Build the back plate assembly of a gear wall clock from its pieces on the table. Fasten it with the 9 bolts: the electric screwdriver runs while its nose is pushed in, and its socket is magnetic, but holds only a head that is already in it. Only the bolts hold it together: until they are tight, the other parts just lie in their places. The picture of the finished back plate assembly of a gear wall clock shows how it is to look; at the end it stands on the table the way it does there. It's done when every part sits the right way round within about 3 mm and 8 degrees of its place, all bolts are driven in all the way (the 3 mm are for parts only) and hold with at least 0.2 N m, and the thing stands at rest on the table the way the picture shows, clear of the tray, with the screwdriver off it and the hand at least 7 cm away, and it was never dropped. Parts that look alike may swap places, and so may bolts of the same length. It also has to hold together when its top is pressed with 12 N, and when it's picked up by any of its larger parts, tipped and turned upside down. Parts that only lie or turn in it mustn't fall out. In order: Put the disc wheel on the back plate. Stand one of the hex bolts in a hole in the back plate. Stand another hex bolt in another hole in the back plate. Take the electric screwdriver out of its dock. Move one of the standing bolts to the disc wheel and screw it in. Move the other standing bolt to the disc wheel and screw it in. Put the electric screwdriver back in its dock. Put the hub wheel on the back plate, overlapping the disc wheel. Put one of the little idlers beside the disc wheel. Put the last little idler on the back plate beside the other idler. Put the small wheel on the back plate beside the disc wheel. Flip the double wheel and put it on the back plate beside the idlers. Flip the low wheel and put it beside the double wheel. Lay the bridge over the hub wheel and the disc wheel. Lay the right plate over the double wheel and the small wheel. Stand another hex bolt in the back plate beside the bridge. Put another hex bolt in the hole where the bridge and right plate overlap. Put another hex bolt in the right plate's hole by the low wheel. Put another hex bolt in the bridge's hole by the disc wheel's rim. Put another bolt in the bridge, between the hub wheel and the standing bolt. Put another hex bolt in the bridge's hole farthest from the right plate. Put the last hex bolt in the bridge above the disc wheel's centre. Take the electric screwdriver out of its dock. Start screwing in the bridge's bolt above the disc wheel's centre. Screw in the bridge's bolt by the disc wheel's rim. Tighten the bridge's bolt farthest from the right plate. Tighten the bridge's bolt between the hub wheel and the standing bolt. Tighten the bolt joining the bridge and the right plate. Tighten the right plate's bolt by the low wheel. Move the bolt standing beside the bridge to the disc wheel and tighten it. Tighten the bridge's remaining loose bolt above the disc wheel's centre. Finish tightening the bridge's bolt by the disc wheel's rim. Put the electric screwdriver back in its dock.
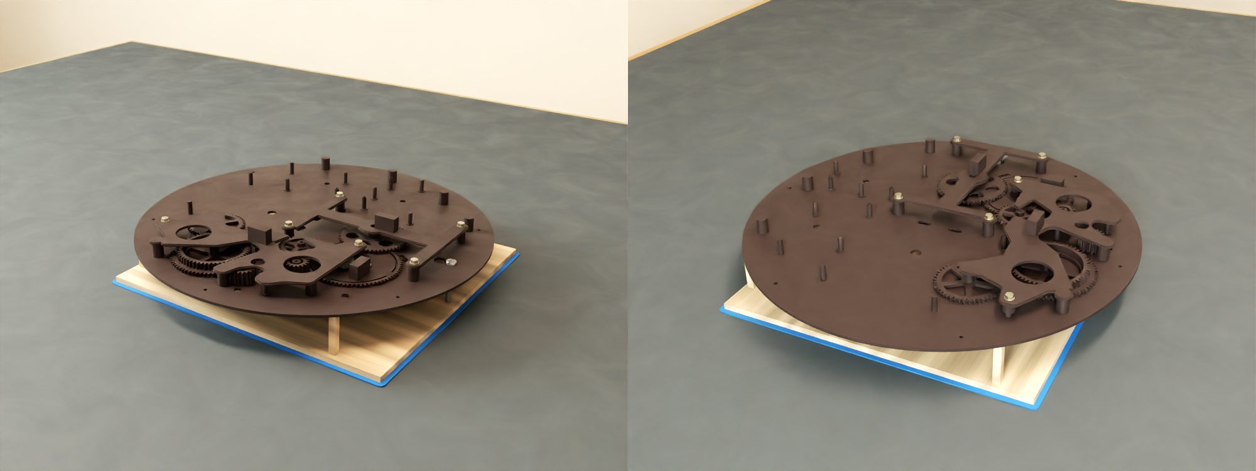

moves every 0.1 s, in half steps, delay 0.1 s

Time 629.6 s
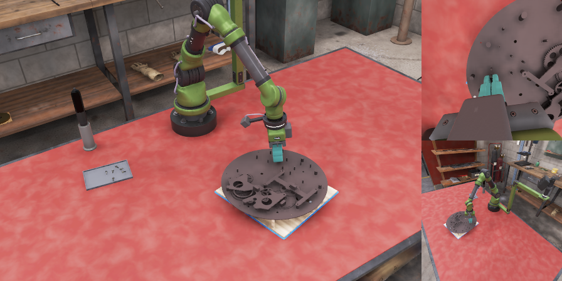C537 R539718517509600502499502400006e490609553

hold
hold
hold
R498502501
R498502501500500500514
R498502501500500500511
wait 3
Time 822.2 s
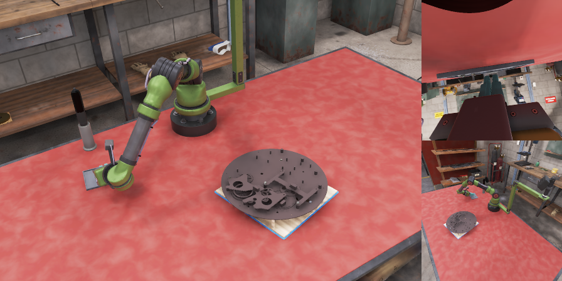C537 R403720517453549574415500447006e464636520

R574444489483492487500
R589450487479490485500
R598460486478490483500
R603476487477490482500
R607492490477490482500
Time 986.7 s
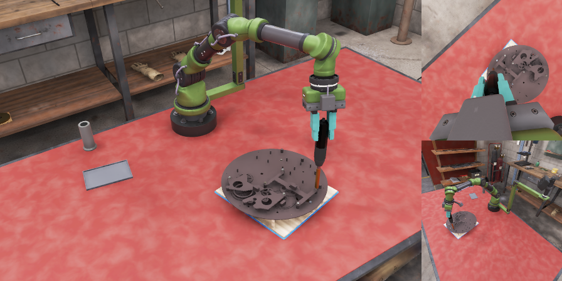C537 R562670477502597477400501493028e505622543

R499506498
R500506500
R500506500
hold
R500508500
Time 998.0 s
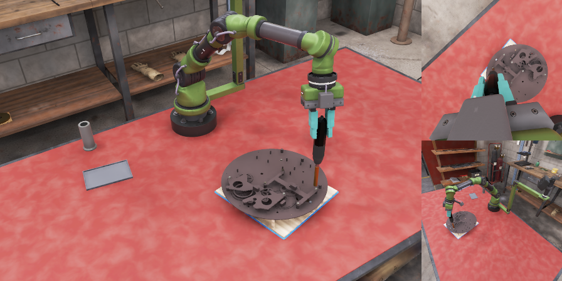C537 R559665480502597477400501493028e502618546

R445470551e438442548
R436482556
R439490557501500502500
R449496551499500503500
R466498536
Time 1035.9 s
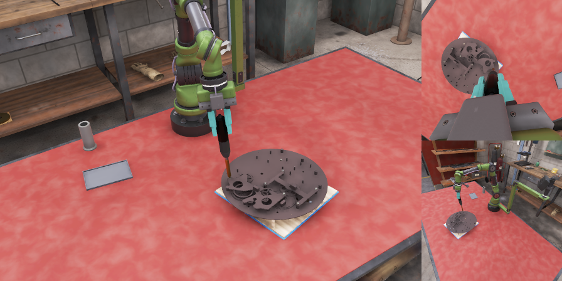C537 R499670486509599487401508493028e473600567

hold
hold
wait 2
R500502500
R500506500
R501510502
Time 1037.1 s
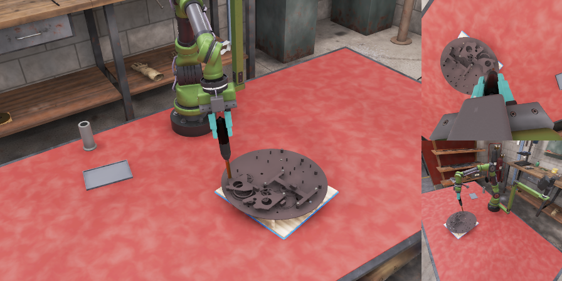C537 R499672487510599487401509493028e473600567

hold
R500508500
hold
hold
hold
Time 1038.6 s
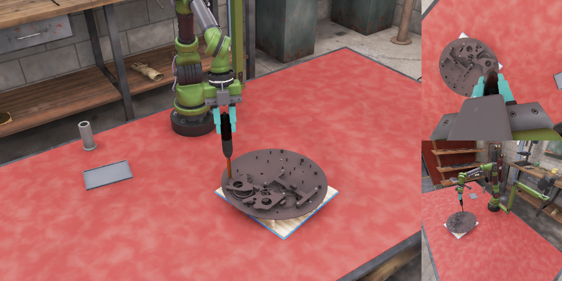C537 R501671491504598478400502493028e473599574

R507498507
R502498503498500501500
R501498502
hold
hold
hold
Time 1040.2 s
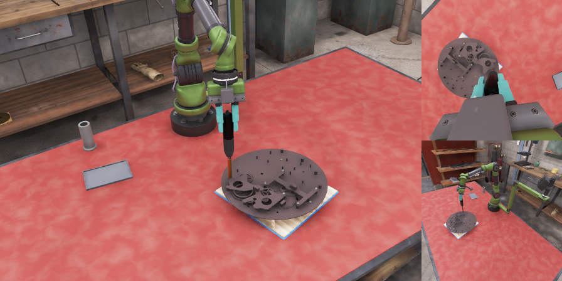C537 R502672492502597476400500492028e473599575

hold
hold
hold
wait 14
R500508500
hold
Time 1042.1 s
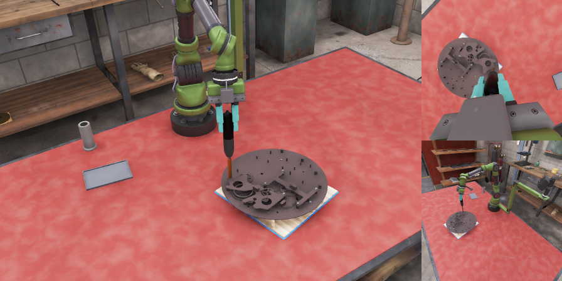C537 R502672492502597476400500492028e473599575

R500508500
hold
hold
hold
hold
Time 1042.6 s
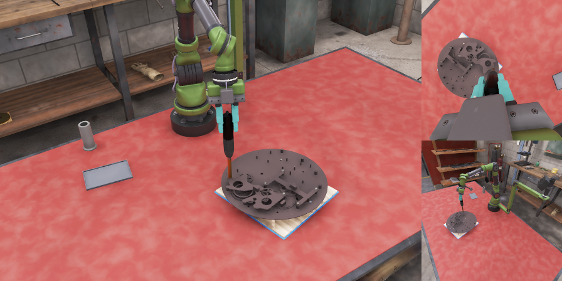C537 R502672491502597477400500492028e473599575

hold
hold
hold
hold
hold
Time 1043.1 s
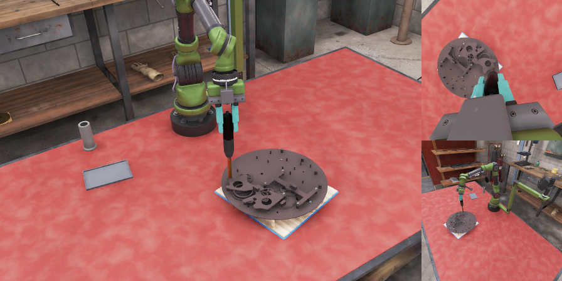C537 R502672491502597477400500492028e473599575

hold
hold
R500508500
hold
R500508500
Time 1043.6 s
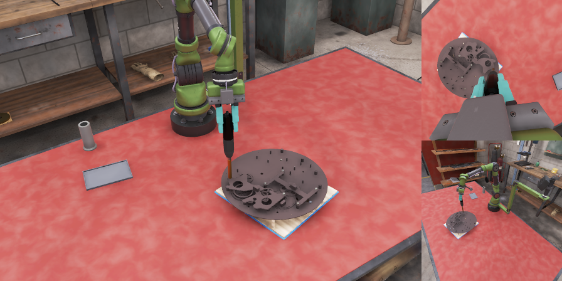C537 R502672491502597477400500492028e473599575

R498510501
hold
R500510500
hold
hold
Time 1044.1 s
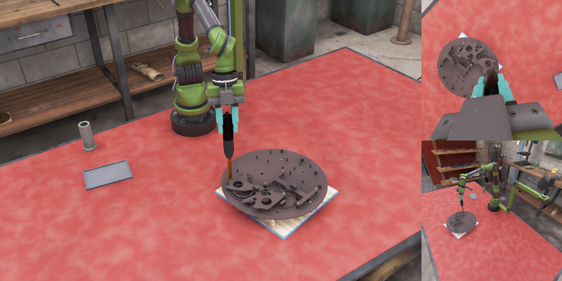C537 R502673491502597477400500492028e473599575

hold
hold
hold
hold
hold
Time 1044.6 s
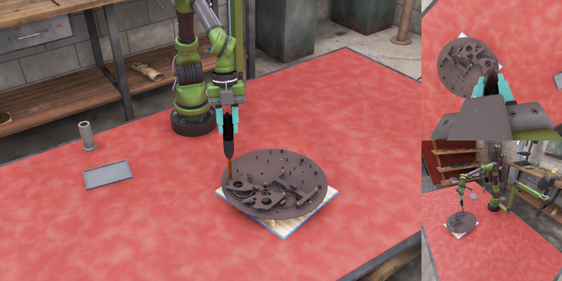C537 R502673491502597477400500492028e473599575

hold
hold
hold
hold
hold
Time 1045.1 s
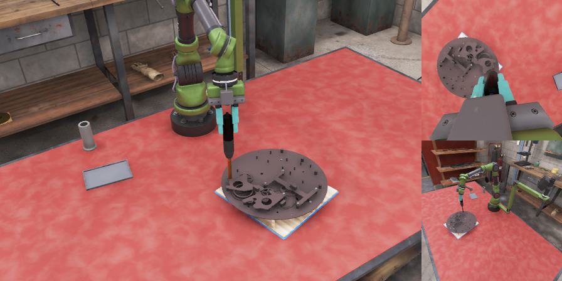C537 R502673491502597477400500491028e473599575

hold
hold
hold
hold
hold
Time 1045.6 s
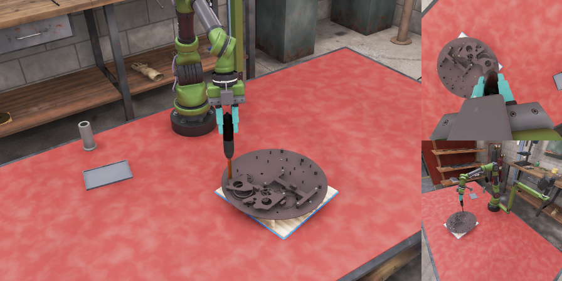C537 R502673491502597477400500492028e473599575

hold
hold
hold
hold
hold
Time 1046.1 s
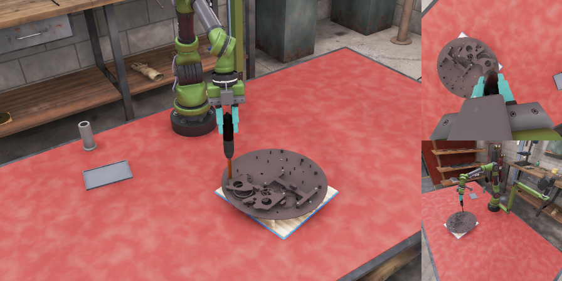C537 R502673491502597477400500492028e473599575

hold
hold
hold
hold
hold
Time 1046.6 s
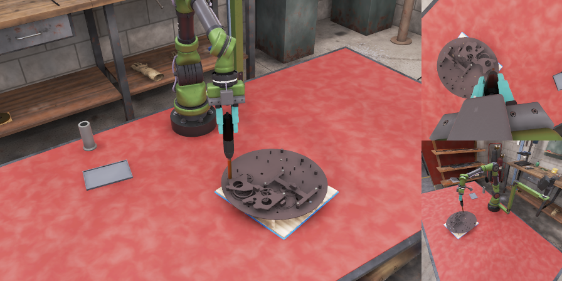C537 R502673491502597477400500492028e473599575

hold
hold
hold
hold
hold
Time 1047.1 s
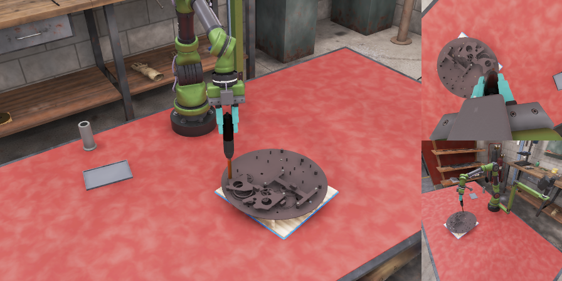C537 R502673491502597477400500492028e473599575

hold
hold
hold
hold
hold
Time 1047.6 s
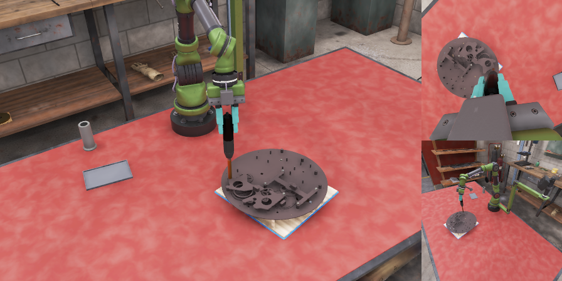C537 R502673491502597477400500492028e473599575

hold
hold
hold
hold
hold
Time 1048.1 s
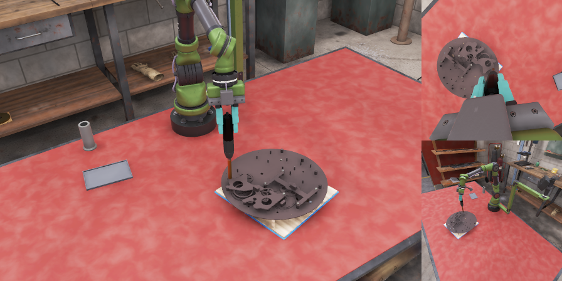C537 R502673491502597477400500492028e473599575

hold
hold
hold
hold
hold
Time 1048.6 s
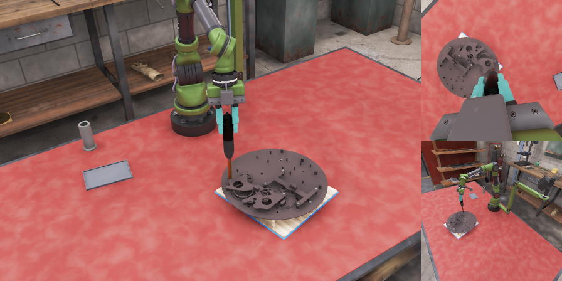C537 R502673491502597477400500492028e473599575

hold
hold
hold
hold
hold
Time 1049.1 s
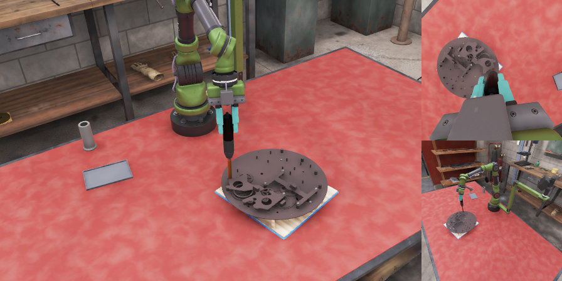C537 R502673491502597477400500492028e473599575

hold
hold
R500500500
R501492502
R506478506
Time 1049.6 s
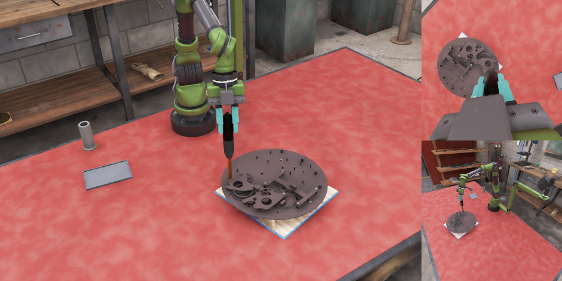C537 R502672491502597477400500492028e473599575

R515462509
R536466520
R555480532
R576490542
R592496549
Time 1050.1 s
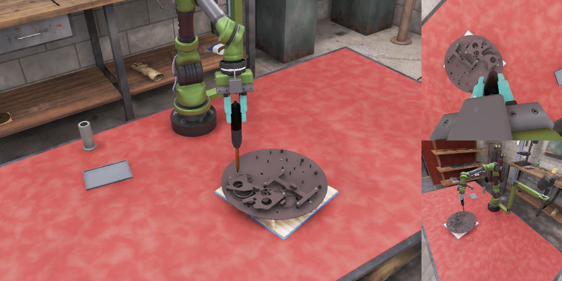C537 R512666497502597477400500492028e474598578

R596498551
R593496550500500500500
R585496548
R575500548
R553500535
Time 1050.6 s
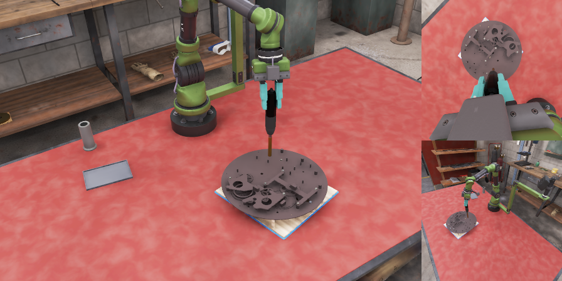C537 R537665510502597477400500492028e479599575

R531500523
R514500510
hold
R500498500
hold
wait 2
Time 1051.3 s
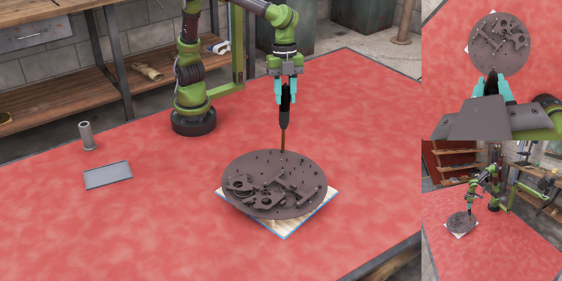C537 R543666515502597477400500492028e480599574

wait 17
R500504500
R497514499
R494526501498500501500
R494536501497500499500
R497532502
R498518501
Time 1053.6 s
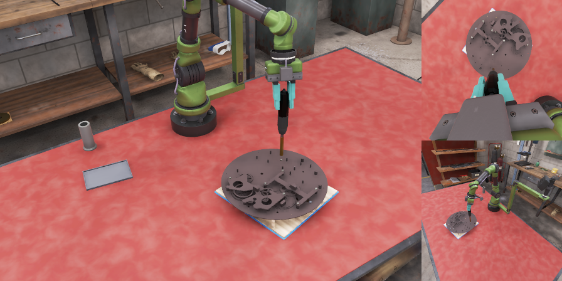C537 R542672515503597476400501492028e480599574

R500506500
R500500500
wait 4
R501498502
R504500502
hold
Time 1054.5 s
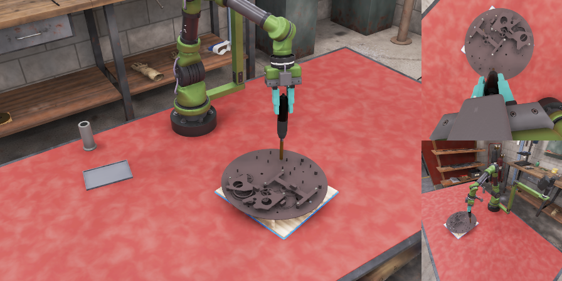C537 R542674515503597476400501492028e480600574

hold
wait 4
R497498499
R496496498502500499500
hold
hold
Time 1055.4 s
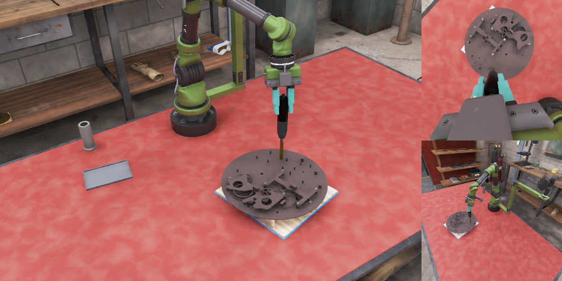C537 R542674515503597477400501492028e480600574

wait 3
R500500500
R500504500
R500508500
R500508500
R501506502
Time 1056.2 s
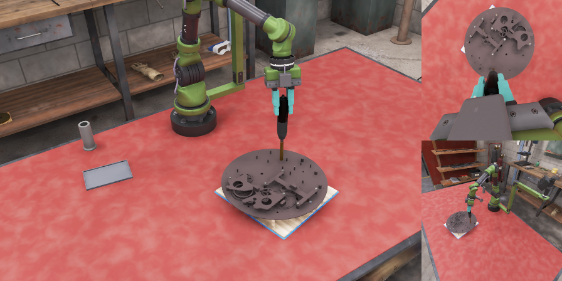C537 R542675515503597477400501492028e480600574

R498508501
R498510501
R498512501
hold
hold
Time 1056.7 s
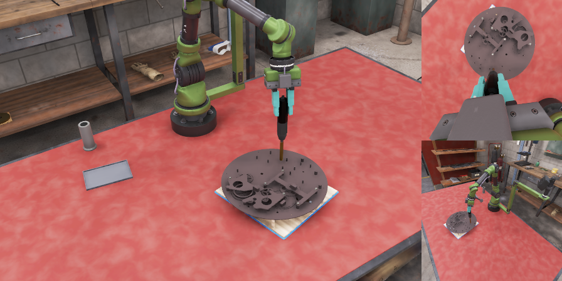C537 R542676515503597476400501492028e480600574

hold
hold
hold
hold
hold
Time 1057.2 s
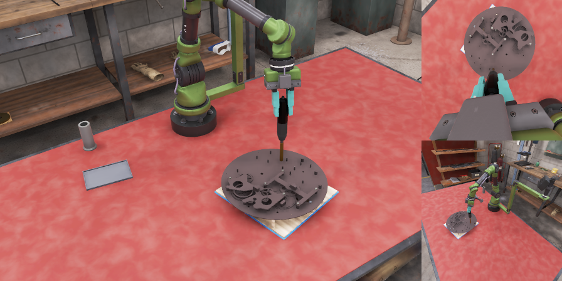C537 R542676515503597476400501492028e480600574

hold
hold
hold
hold
hold
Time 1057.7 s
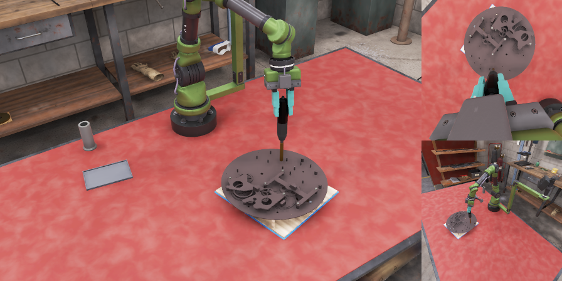C537 R542676515503597476400501492028e480600574

hold
hold
hold
hold
hold
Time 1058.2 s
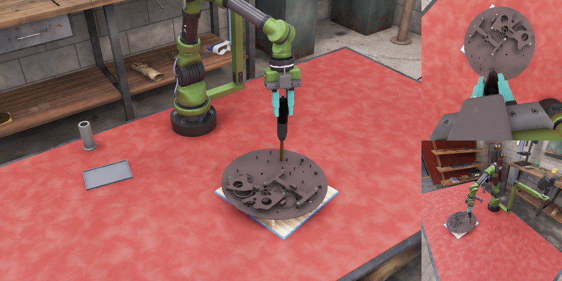C537 R542676515503597476400501492028e480600574

hold
R498504501
R498496501
R499484498
R500466496
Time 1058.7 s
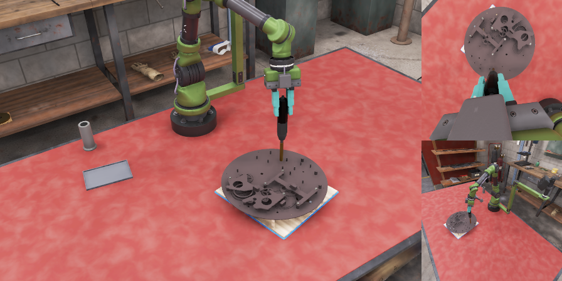C537 R542675515503597477400501492028e480600574

R499454491
R499458479
R499470461
R498484440
R499496423e514516444
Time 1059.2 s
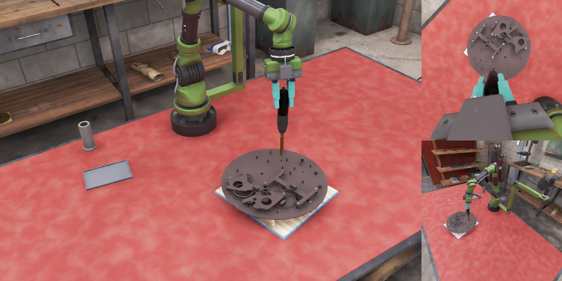C537 R541666508503597477400501492028e482600570

R499502408
R498502400
R499502397498500501500
R499500404
R498500418
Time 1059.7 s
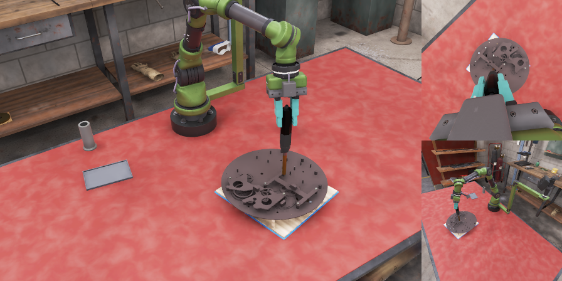C537 R541667482502597477400500492028e488609551

R500502436500500500500
R501512457
R501518476
R499518491
R499514498
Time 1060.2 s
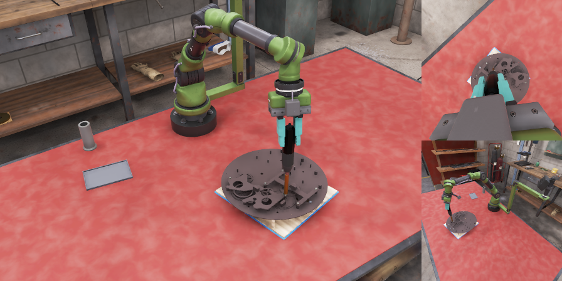C537 R540670469502597477400500492028e491615543

hold
hold
hold
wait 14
R497500499
R495502496501500497500
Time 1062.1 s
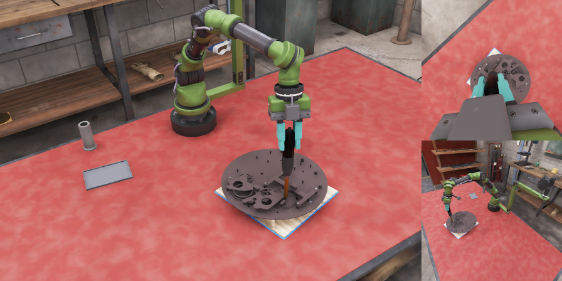C537 R540671469502597477400500492028e491615543

hold
hold
hold
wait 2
R500500500
R500504500
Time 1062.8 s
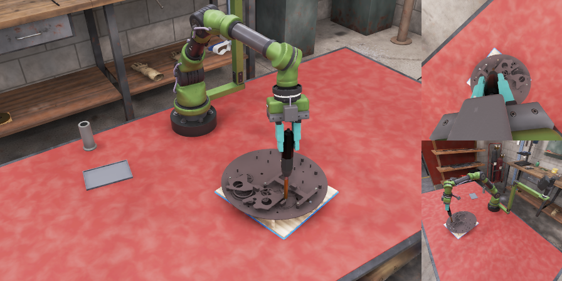C537 R540672469503597477400501492028e490615543

R500506500
R500506500
hold
R501500502
hold
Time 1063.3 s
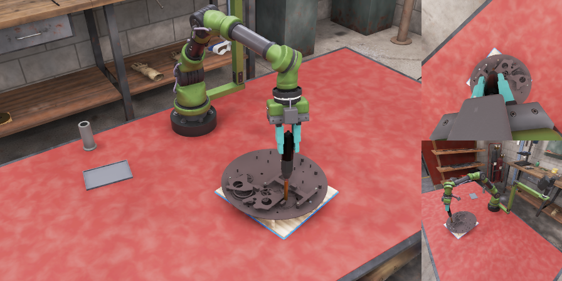C537 R540673469503597477400501492028e490615543

R500498500
hold
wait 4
R503498498
R505498497
R503500498
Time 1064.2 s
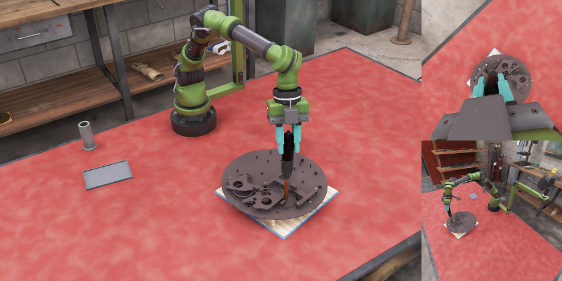C537 R540673468503597477400501492028e491616542

R502502499
hold
hold
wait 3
R500500500
R495500503
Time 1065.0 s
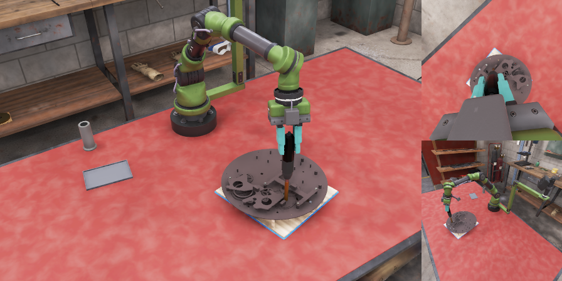C537 R540674468502597478400501492028e491616542

R492500505
R492500505
R497498502
R502498499
R505500497
